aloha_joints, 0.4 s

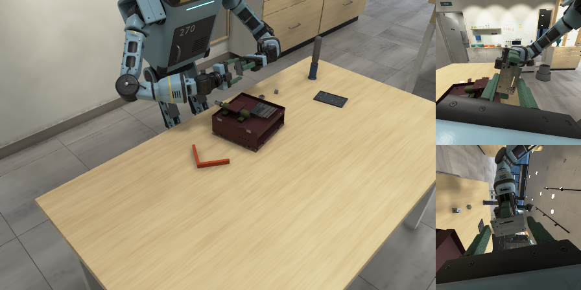R joints 51 42 -55 112 134 -35 -9, 397 -15 978, 2 100 0, -26 0 96, 77. L joints 45 36 -46 110 -57 43 -91, 398 5 978, -2 -100 0, -97 1 -25, 39. Torso joints 457. Base. Camera 1433 -1169 1768, -56 55 -62, 71 71 0
[0.788, 0.629, -0.795, 1.917, -1.001, 0.749, -1.583, 0.35, 0.884, 0.740, -0.953, 1.947, 2.332, -0.611, -0.156, 0.70, 0.457, 0.000, 0.000, 0.000]

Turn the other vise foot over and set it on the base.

[0.787, 0.629, -0.795, 1.917, -1.000, 0.749, -1.583, 0.26, 0.884, 0.740, -0.953, 1.947, 2.332, -0.611, -0.156, 0.50, 0.457, 0.000, 0.000, 0.000]
